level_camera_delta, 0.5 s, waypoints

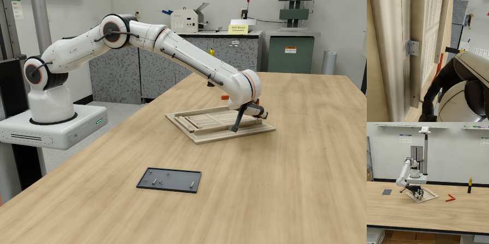R 271 363 1060, 73 53 44, -53 3 85, 0, tips 24 57 154, 27 73 156, 9 62 99, -14 58 89, -30 56 80. Base. Camera 1167, 0 34 94, 100 1 0

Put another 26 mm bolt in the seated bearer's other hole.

R498501497508499492500t500501499i500499499m500500500r500500500l500500500 B500500500
